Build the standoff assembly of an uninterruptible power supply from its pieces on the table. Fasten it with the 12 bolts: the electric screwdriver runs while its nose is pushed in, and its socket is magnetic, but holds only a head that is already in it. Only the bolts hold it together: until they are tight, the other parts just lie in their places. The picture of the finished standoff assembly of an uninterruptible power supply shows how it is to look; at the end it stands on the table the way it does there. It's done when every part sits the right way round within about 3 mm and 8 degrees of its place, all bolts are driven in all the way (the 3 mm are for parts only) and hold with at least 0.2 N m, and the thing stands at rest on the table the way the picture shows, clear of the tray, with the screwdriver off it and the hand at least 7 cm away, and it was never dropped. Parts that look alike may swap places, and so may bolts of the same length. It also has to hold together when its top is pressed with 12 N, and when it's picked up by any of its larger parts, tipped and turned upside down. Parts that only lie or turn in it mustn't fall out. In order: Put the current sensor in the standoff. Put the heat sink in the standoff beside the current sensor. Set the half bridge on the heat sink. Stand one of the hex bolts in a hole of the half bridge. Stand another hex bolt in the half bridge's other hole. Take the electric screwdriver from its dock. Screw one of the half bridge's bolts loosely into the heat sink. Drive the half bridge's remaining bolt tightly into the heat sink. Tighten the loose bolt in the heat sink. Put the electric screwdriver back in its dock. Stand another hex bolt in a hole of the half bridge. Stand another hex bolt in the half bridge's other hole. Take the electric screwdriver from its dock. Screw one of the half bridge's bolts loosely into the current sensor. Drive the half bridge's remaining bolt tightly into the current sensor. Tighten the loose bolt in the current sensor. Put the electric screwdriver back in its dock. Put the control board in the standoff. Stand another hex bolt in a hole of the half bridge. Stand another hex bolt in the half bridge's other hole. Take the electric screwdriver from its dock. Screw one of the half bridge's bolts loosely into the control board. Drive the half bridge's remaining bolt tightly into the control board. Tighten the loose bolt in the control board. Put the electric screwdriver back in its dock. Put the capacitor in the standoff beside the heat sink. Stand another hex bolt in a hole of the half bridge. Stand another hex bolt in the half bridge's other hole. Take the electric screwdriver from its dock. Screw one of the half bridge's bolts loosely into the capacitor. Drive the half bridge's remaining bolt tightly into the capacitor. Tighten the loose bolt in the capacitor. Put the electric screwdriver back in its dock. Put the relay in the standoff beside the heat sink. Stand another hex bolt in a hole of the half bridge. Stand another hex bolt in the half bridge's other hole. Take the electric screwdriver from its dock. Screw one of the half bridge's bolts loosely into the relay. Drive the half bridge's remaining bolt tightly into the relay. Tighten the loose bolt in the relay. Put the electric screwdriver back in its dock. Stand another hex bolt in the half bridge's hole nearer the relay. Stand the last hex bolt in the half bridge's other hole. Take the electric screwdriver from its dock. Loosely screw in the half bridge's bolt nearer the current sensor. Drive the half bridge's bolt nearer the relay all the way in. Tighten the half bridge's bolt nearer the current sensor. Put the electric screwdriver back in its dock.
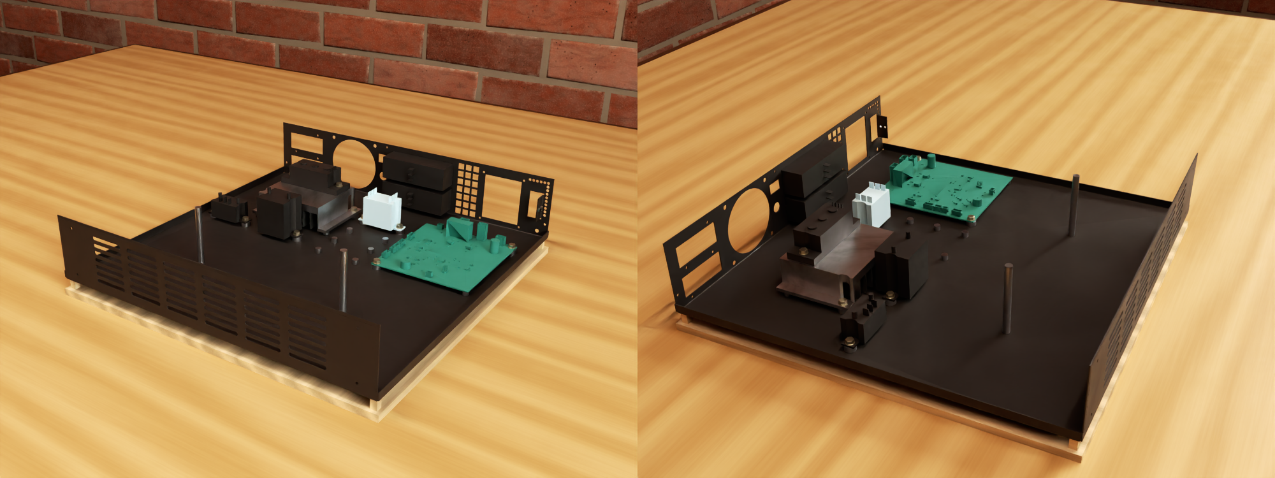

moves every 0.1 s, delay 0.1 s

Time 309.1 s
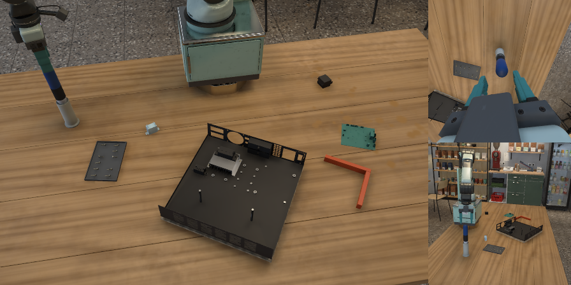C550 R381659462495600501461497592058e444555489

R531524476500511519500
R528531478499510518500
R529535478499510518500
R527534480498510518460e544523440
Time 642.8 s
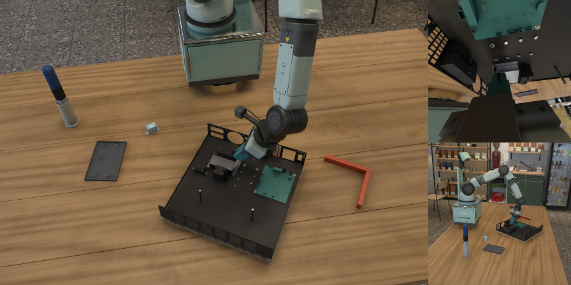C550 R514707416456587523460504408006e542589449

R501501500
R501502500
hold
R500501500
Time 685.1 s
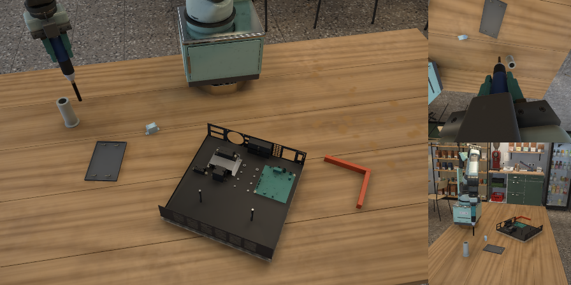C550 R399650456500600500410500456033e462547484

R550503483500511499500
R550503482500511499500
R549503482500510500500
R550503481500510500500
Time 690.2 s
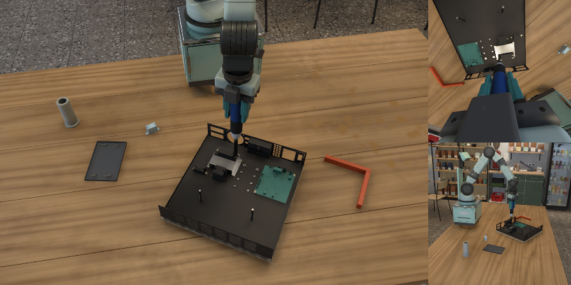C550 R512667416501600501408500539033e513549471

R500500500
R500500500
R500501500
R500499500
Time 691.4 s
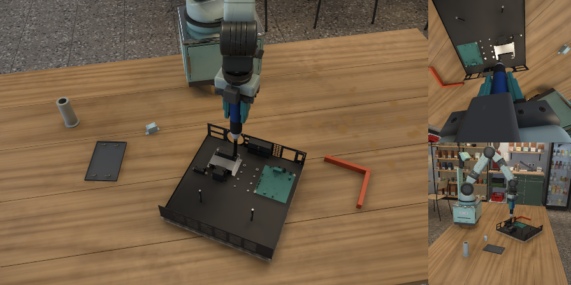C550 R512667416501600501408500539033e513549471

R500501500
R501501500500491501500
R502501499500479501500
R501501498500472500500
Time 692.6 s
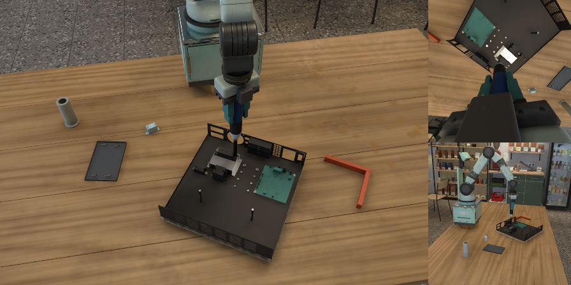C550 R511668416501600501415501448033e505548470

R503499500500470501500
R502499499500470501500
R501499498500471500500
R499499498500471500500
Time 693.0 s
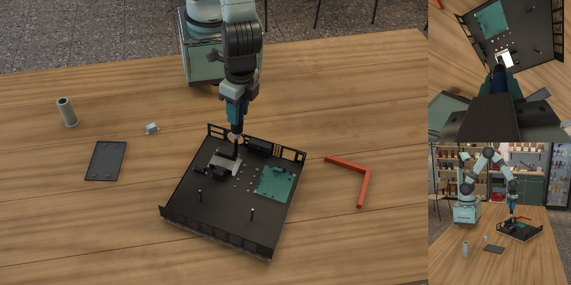C550 R512668416499600501447500415033e502548470

R498500499500470500500
R498500500499479500500
R499499500499492500500
hold
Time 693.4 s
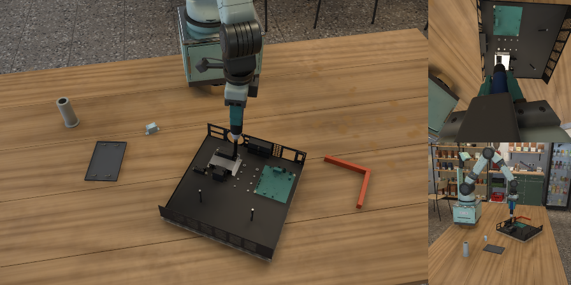C550 R512668416500600501484501401033e499549469

hold
hold
hold
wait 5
R500496500
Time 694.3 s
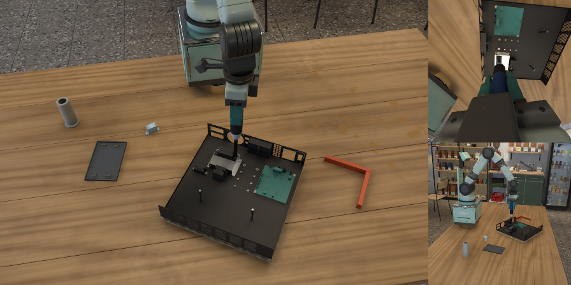C550 R512668416500600501486501401033e498549469

R500494500
R500493500
R500493500
R501493499
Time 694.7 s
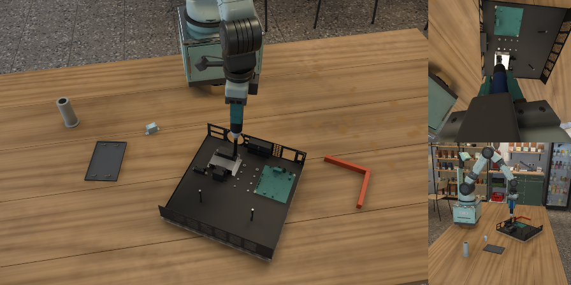C550 R512666416499600501486501401033e498548470

R503493498
R503492499
R502490499
R501487499500503500500
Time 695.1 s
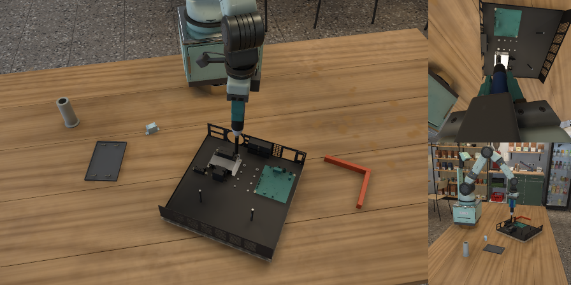C550 R513663416499600500486500401033e499547472

R499485498500509500500
R498489494500519500500
R497496492500527500500
R496502491500532500500
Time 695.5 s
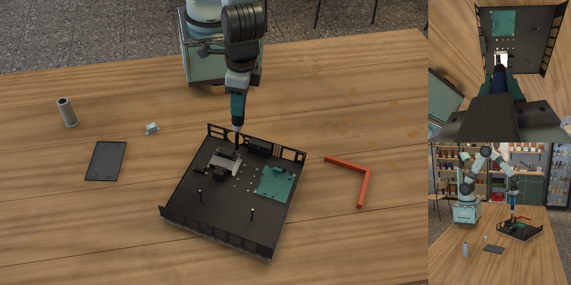C550 R513658414499600500471500404033e499546474

R496504490500533500500
R495505490500533500500
R495505491500534500500
R496504490500534500500
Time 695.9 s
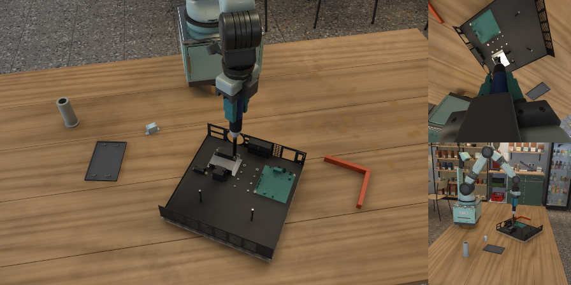C550 R511660410499600501429500430033e502548471

R496504490500533500500
R496504490500533500500
R496504491500533500500
R496504491500533500500
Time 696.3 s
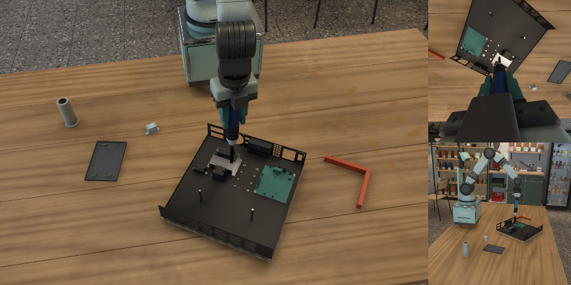C550 R509662406500600501403500475033e505550467

R495505491500533500500
R496506492500530500500
R497506493499524500500
R498510495500517500500
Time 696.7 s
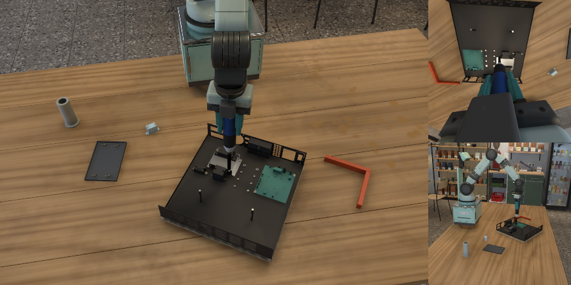C550 R507665402500600501403500523033e508553463

R499511497500510500500
R499506499
hold
hold
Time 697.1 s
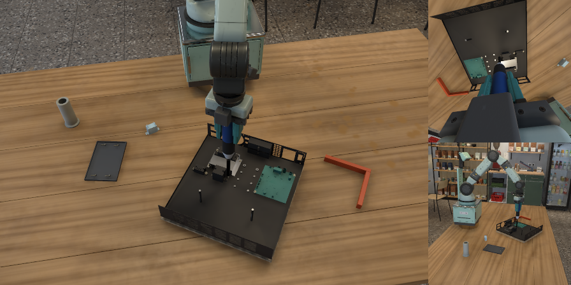C550 R507669400500600501408500540033e509556461

hold
hold
hold
hold
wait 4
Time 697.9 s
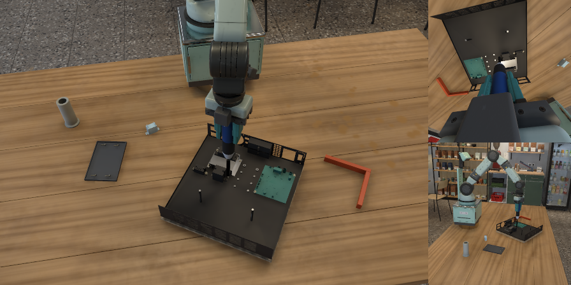C550 R507669400500600501408500539033e509556461

hold
hold
hold
hold
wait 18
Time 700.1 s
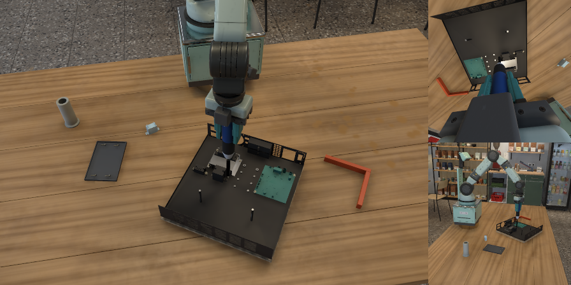C550 R507669400500600501408500539033e509556461

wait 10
R500500500
R499502500
R498503501
R498503502
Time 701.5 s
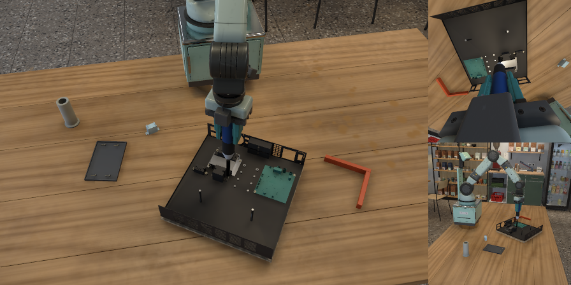C550 R506669400500600501408500539033e509556460

R498503503
R498503503
R498503502
R498502501
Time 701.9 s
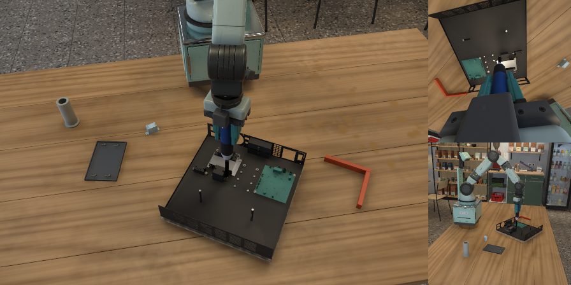C550 R506671401500600501408500539033e509556460

hold
R499500500
R499501500e504501499
R500501500
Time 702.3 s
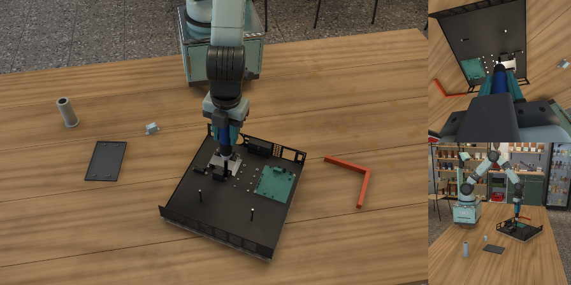C550 R505672402500600501408500539033e509556460

R501501501
R500501500
R500502500
R500502500
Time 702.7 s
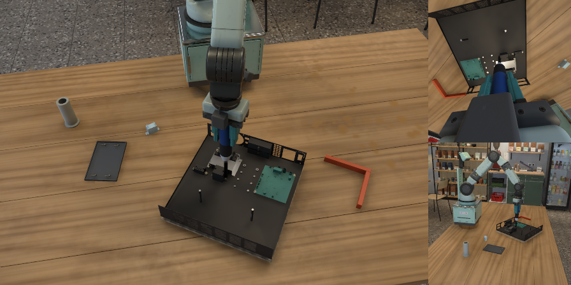C550 R505673402500600501408500539033e510557459

R500501500
R500501500
R500501500
R500502500
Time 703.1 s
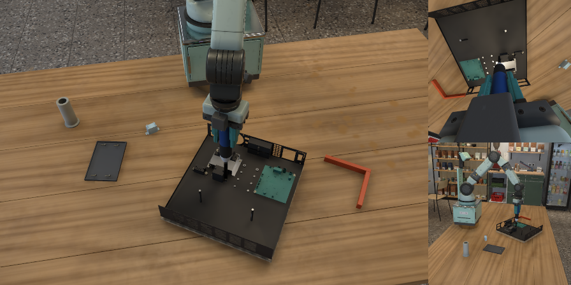C550 R505674402500600501408500539033e510557459

hold
R500501500
R500499500
hold
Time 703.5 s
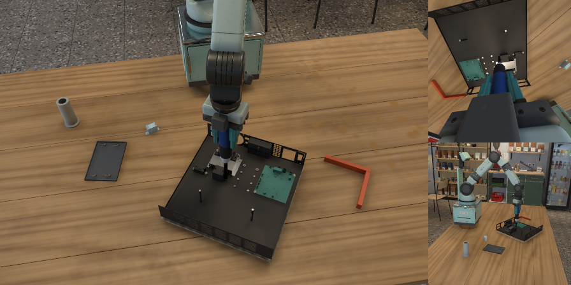C550 R505675402500600501408500539033e510558458

hold
hold
hold
hold
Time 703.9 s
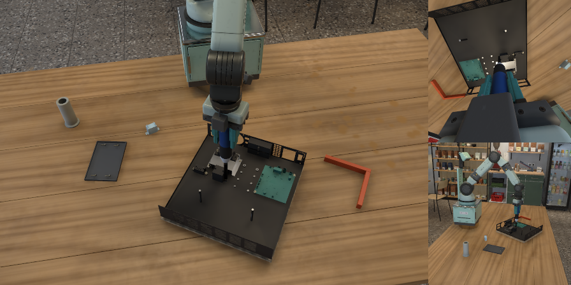C550 R505675402500600501408500539033e510558458

hold
R500500500
R500501500
R499501501
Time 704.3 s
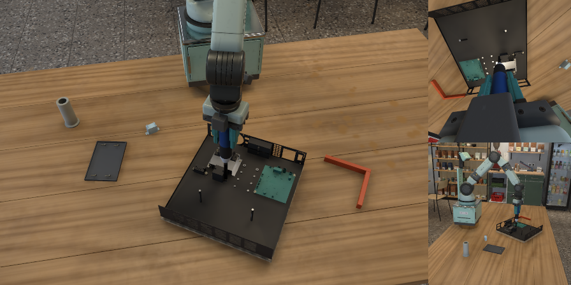C550 R505675402500600501408500539033e510558458

hold
R499501502
hold
R501502502
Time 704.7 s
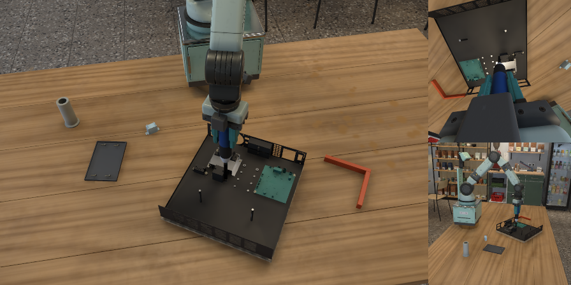C550 R505675402501600500408500539033e509558458

R502502501
R502501500
R502501499
R502501498
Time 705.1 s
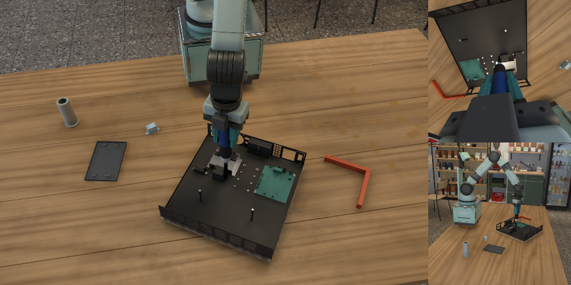C550 R505675402500600500408500539033e510558459

R501501498
R499501498
R498501498
R498501499
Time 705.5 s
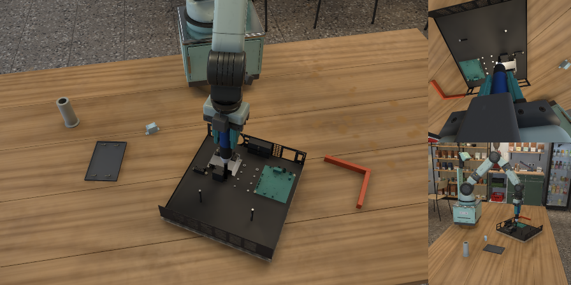C550 R505675402500600502408499539033e510558458

R498501501
R498501502
R499501502
R500501502
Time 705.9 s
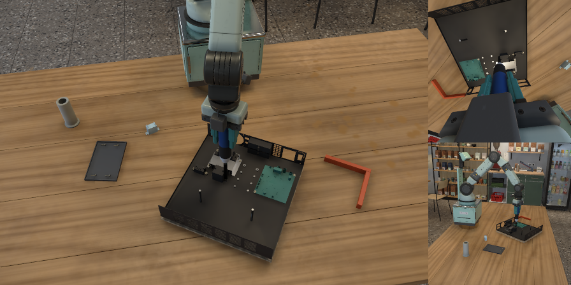C550 R504675402501600501408501539033e509558458

R502501502
hold
R501502499
R500501499
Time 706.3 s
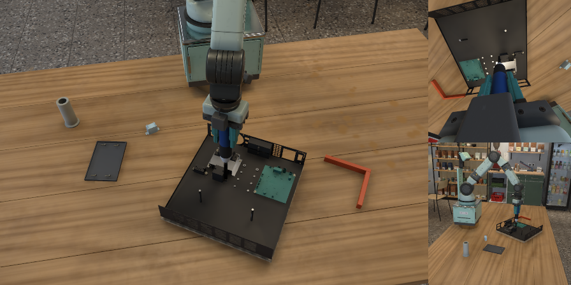C550 R505675402500600500408500539033e510557459

R500500499
hold
R500500500
hold
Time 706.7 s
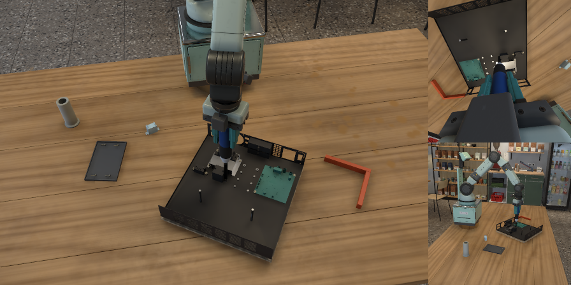C550 R505675402500600501408500539033e510558458

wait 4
R500501500
R499502500
R499504500
R500504500
R500504500
hold
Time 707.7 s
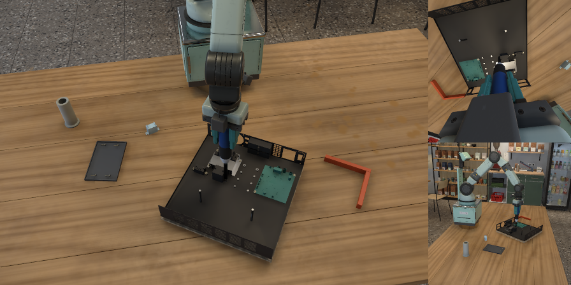C550 R505675402501600501408500539033e510558458

hold
hold
hold
hold
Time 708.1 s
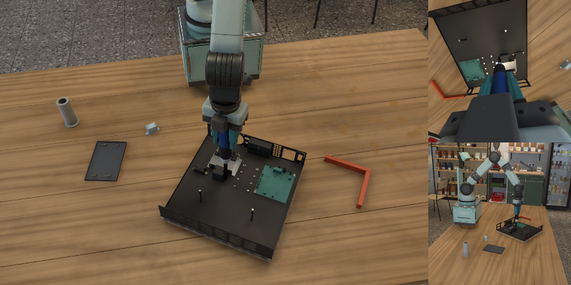C550 R505676402501600501408500539033e510558458

hold
hold
hold
R500501500
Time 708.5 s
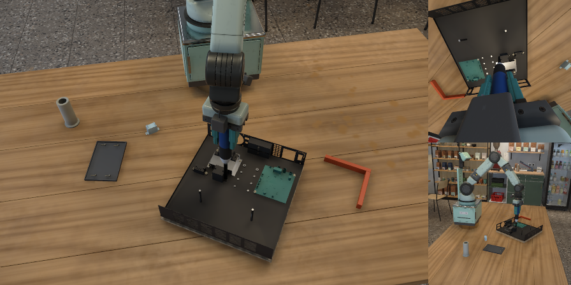C550 R505676402501600501408500539033e510558458

R500499500
R500499500
hold
hold
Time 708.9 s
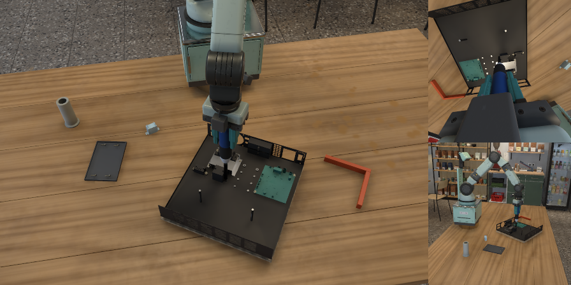C550 R505675402500600501408500539033e510558458

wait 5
R500499500
R500497500
R500496500
R500494499
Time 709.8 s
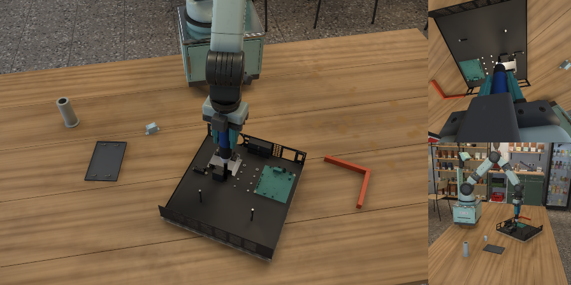C550 R505675402500600501408500539033e510558458

R502493499
R503492499
R503488499
R502485499
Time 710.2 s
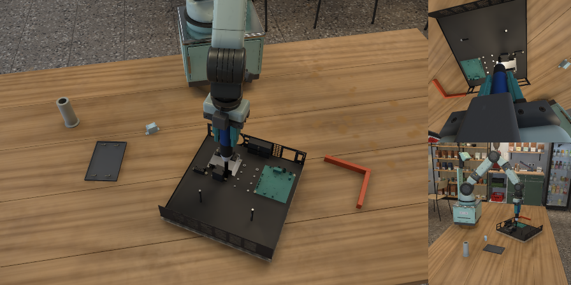C550 R505673402500600501408500539033e510557459

R501484499
R500484501
R498483504
R495483512
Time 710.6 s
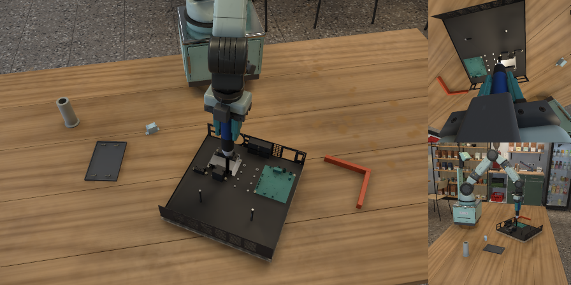C550 R506666401500600501408500539033e510554463

R489487527
R484492536
R483496537
R486500531
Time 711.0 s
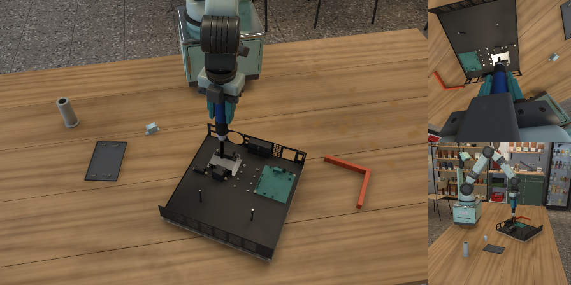C550 R501661412500600501408500539033e506547472

R491506521
R496508510
R498505504
hold
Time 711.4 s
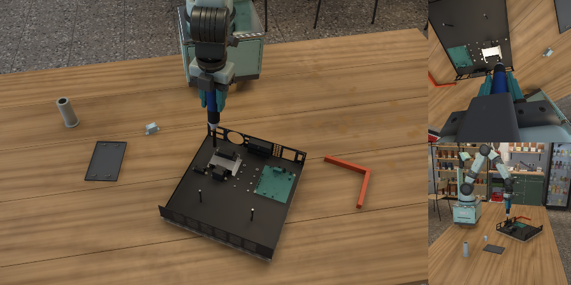C550 R497663422500600501408500539033e504545476

hold
hold
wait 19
R501500500
R502502500
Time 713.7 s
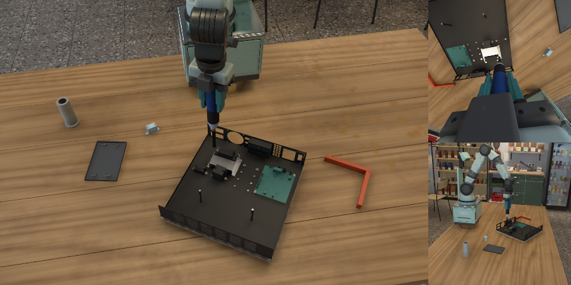C550 R497664422500600501408500539033e504545476

R502503501
R502503501
R503502500
R503502500
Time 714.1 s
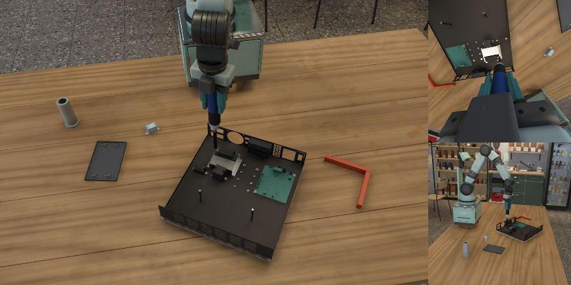C550 R498665422500600501408500539033e504545475

R502502500
R501502500
R501502500
hold
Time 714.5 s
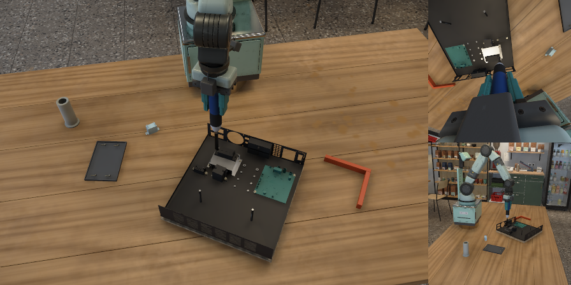C550 R499666422500600501408500539033e505546474

R501500499
R501500499
hold
R500500500
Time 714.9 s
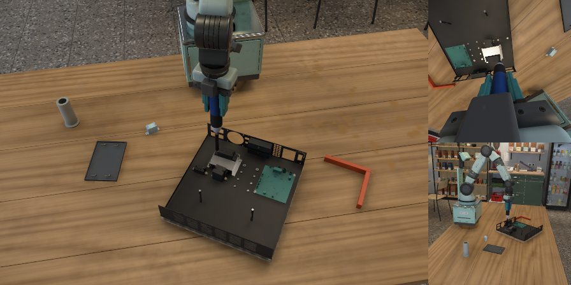C550 R499667422500600501408500539033e505546474

R500501500
R500501500
R500499500
hold
